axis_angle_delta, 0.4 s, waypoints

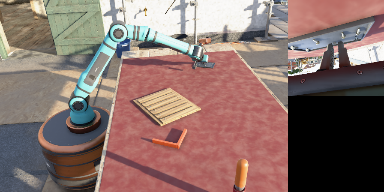R 1001 220 21, 36 69 -63, -89 46 0, 11. Base. Camera 610 -1668 832, -4 87 -49, 100 0 -8

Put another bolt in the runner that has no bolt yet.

position: 0.0 0.0 -0.2
base: 0.0 0.0 0.0
